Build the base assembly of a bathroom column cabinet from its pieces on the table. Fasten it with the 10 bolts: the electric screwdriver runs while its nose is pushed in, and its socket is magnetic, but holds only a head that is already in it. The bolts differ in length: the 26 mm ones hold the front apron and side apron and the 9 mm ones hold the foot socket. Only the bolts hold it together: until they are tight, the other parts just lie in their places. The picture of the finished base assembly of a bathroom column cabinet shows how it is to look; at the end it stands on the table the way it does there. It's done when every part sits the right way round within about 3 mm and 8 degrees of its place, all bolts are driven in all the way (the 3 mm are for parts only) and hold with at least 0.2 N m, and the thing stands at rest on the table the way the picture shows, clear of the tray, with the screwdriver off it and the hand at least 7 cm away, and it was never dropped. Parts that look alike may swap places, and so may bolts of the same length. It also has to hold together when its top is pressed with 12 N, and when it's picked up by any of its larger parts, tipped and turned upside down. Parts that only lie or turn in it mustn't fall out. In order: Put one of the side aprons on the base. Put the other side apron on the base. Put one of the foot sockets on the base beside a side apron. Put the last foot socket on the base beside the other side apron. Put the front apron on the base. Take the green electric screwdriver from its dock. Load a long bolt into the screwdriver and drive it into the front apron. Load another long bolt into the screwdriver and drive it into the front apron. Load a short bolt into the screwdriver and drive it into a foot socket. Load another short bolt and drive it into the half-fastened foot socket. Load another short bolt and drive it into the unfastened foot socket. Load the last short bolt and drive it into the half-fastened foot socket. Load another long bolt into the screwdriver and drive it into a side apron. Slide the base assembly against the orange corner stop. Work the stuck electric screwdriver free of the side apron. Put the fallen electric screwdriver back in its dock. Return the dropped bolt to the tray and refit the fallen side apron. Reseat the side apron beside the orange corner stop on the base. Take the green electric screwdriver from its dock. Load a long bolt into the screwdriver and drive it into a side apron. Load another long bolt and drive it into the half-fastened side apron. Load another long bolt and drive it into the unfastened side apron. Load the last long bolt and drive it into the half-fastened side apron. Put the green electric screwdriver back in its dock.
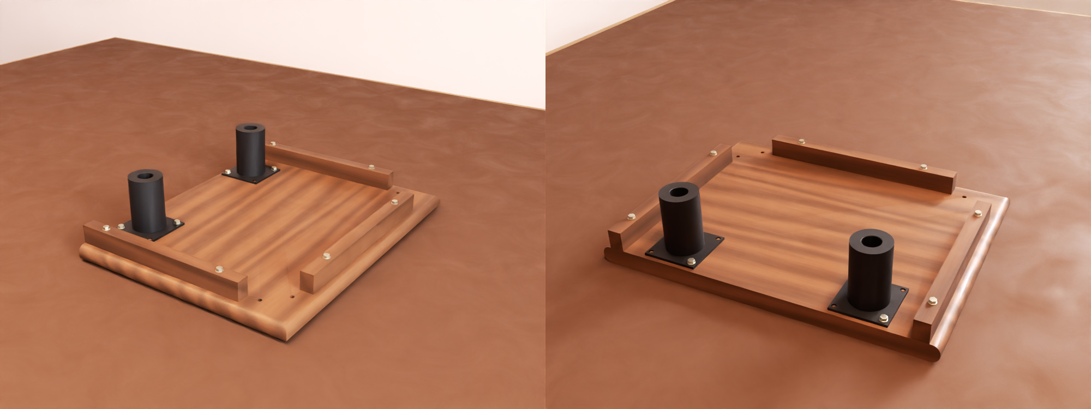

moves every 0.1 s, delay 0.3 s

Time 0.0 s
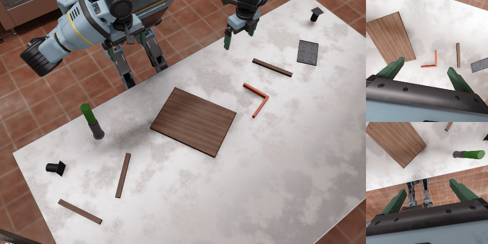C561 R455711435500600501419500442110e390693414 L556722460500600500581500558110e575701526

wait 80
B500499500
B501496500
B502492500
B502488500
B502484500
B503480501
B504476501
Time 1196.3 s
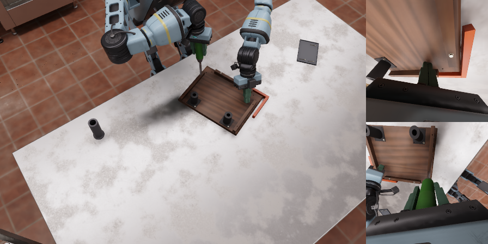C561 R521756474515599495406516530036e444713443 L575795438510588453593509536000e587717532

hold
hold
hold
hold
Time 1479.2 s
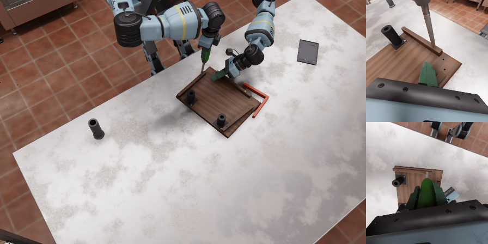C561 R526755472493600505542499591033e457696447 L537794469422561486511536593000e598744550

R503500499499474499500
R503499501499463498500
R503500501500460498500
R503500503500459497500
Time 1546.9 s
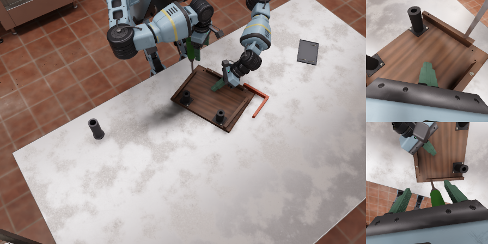C561 R524754474507600496459499409084e450707444 L537794454432571480496523597000e588737538

hold
hold
hold
hold
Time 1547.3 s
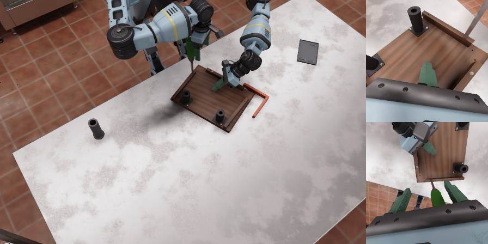C561 R524754474507600496459499409084e450707444 L537794454432571480496523597000e588737539

hold
hold
hold
hold
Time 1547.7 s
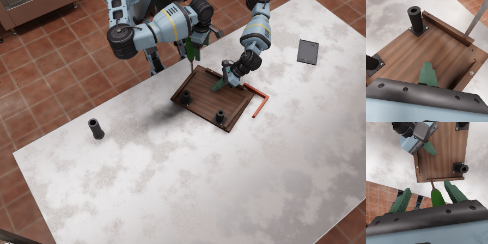C561 R524754474507600496459499409084e450707444 L537794454433571480496523597000e588737538

hold
hold
hold
hold
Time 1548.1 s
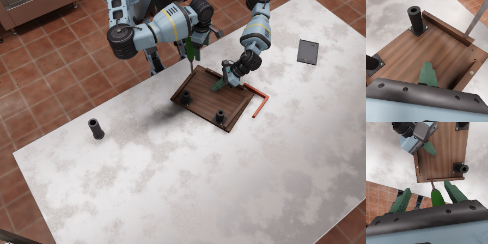C561 R524754474507600496459499409084e450707444 L537794454433571480496523597000e588737539

hold
hold
hold
hold
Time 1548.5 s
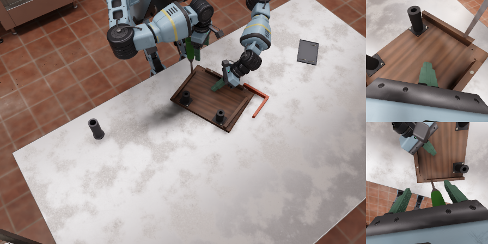C561 R524754474507600496459499409084e450707444 L537794454433571480496523597000e588737539

hold
hold
hold
hold
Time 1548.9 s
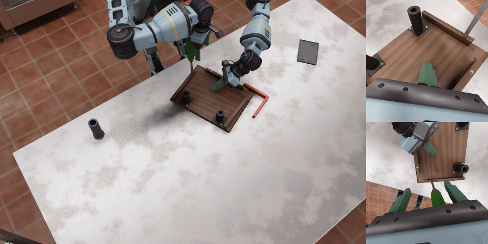C561 R524754474507600496459499409084e450707444 L537794454433571480496523597000e588737539

hold
hold
hold
hold
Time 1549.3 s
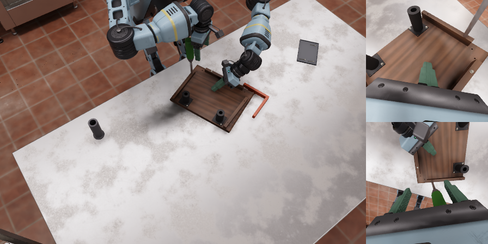C561 R524754474507600496459499409084e450707444 L537794454433571480496523597000e588737539

hold
hold
hold
hold
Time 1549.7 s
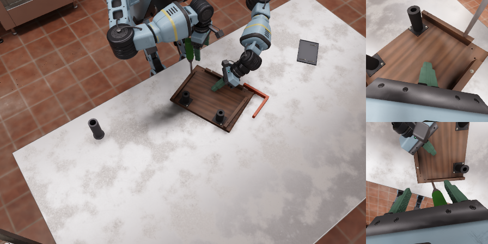C561 R524754474507600496459499409084e450707444 L537794454433571480496523597000e588737539

hold
hold
hold
hold
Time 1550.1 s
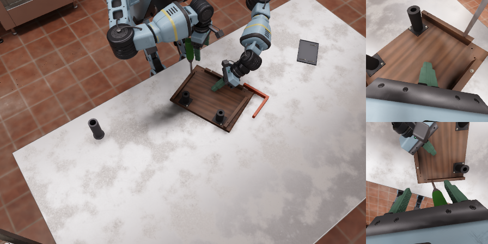C561 R524754474507600496459499409084e450707444 L537794454432571480496523597000e588737539

hold
hold
hold
hold
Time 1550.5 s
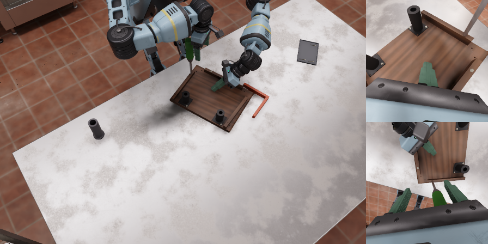C561 R524754474507600496459499409084e450707444 L537794454432571480496523597000e588737539

hold
hold
hold
hold
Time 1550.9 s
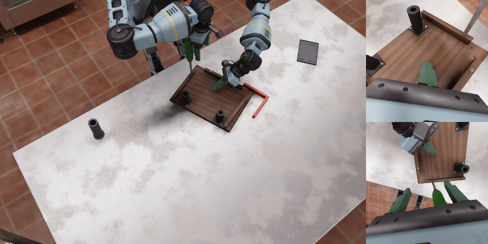C561 R524754474507600496459499409084e450707444 L537794454433571480496523597000e588737538

hold
hold
hold
hold
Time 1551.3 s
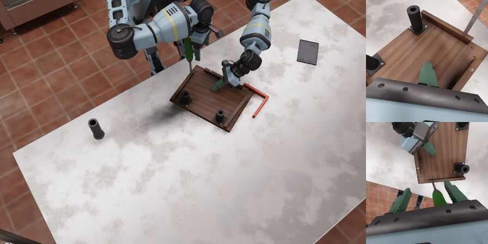C561 R524754474507600496459499409084e450707444 L537794454432571480496523597000e588737538

hold
hold
hold
hold
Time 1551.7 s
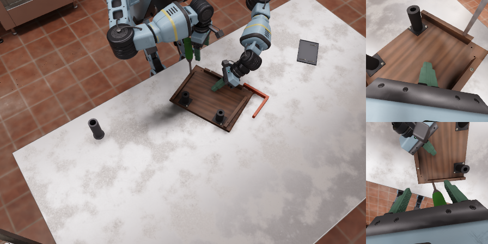C561 R524754474507600496459499409084e450707444 L537794454432571480496523597000e588737539

hold
hold
hold
hold
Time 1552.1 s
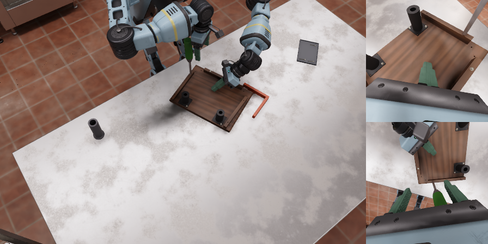C561 R524754474507600496459499409084e450707444 L537794454432571480496523597000e588737539

hold
hold
hold
hold
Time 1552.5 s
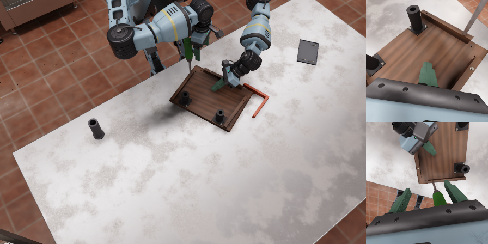C561 R524754474507600496459499409084e450707444 L537794454432571480496523597000e588737539

hold
hold
hold
hold
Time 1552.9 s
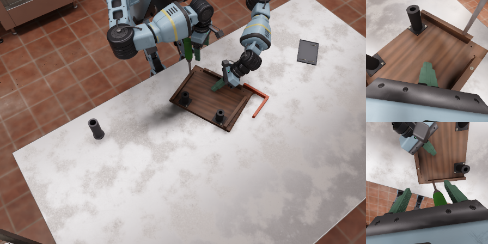C561 R524754474507600496459499409084e450707444 L537794454433571480496523597000e588737538

L500502500
L500504500
L500505500
L499506500
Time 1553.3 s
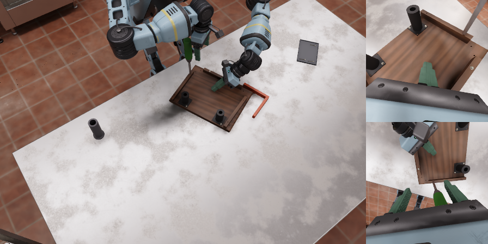C561 R524754474507600496459499409084e450707444 L537794454432571480496523597000e588737539

L499508500
L499509500
hold
hold
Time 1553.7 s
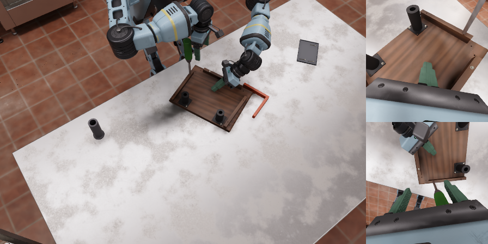C561 R524754474507600496459499409084e450707444 L537794454432571480496523597000e587737539

hold
hold
hold
hold
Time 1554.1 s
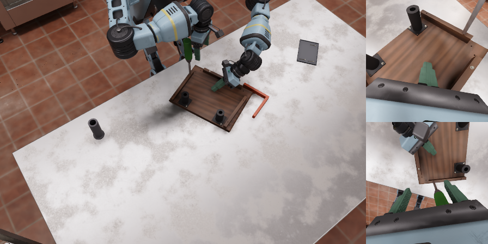C561 R523754474507600496459499409084e450707444 L537794454432570480496523597000e587738539

hold
hold
hold
hold
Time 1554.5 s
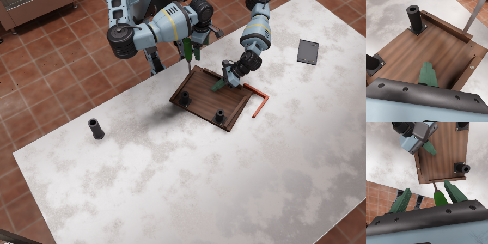C561 R523754474507600496459499409084e450707444 L537794454432570480496523597000e587738539

hold
hold
hold
hold
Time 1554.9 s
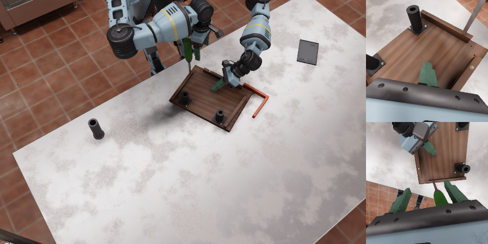C561 R523754474507600496459499409084e450707444 L537794454432570480496523597000e587738539

hold
hold
hold
hold
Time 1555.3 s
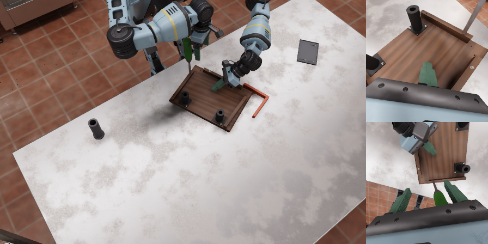C561 R523754474507600496459499409084e450707444 L537794454432570480496523597000e587738539

L499511500
L499512500
L500514500
L500515500
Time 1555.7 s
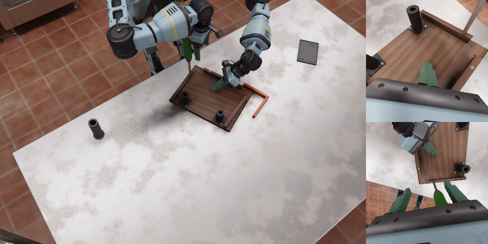C561 R523754474507600496459499409084e450707444 L537794454432570480496523597000e587738539

hold
hold
hold
hold
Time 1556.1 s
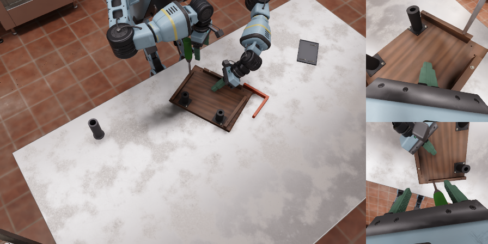C561 R523754475508600496459499409084e450707444 L537794454431570480496524597000e587738539

hold
hold
hold
hold
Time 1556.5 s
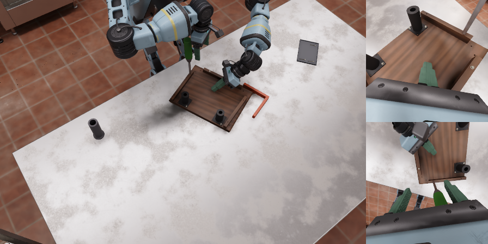C561 R523754475507600496459499409084e450707444 L537794454431570480496524597000e587738539

hold
hold
hold
hold
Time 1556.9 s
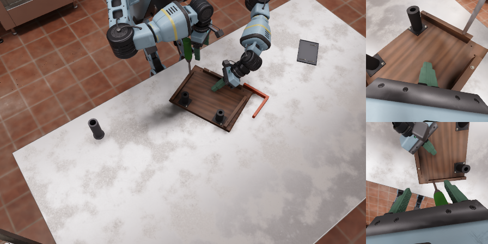C561 R523754475508600496459499409084e450707444 L537794454431570480496524597000e587738539

hold
hold
hold
hold
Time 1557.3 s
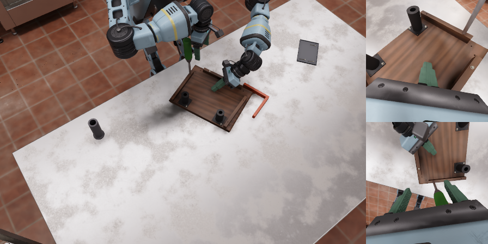C561 R523754475508600496459499409084e450707444 L537794454431570480496524597000e587738539

L500516500
L499516500
L499517501
L499518501
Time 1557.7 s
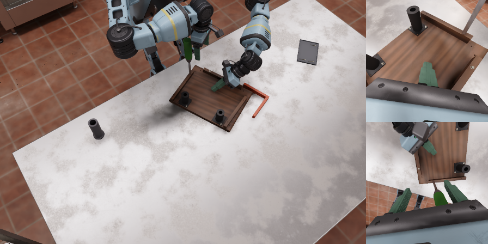C561 R523754475508600496459499409084e450707444 L537794454431570480496524597000e587738538

hold
hold
hold
hold
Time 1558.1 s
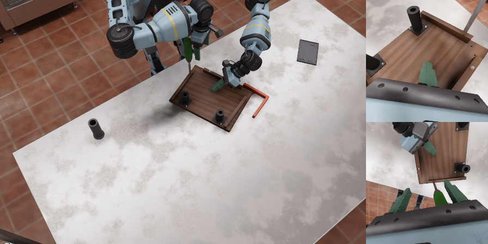C561 R523754475508600496459499409084e450707444 L537794454431570480496524597000e587738539

hold
hold
hold
hold
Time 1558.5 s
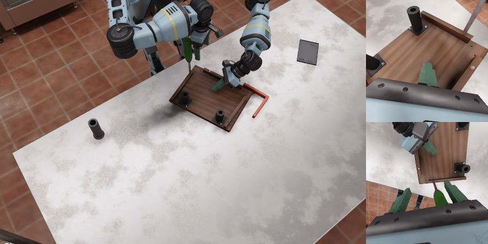C561 R523754475508600496459499409084e450707444 L537794454431570480496524597000e587738539

hold
hold
hold
hold
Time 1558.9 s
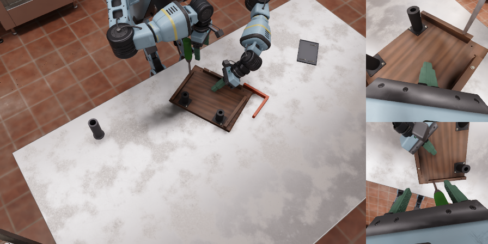C561 R523754475508600496459499409084e450707444 L537794454431570479496524597000e587738539

hold
hold
hold
hold
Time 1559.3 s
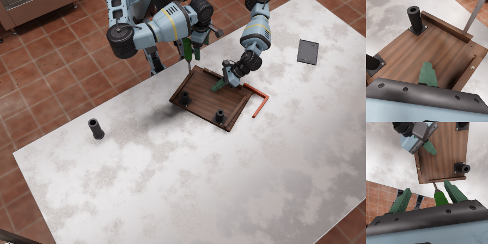C561 R523754475508600496459499409084e450707444 L537794454431570479496524597000e587738539

hold
hold
hold
hold
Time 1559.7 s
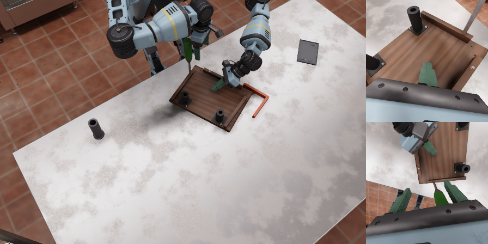C561 R523754475508600496459499409084e450707444 L537794454431570479496524597000e587738539

hold
hold
hold
hold
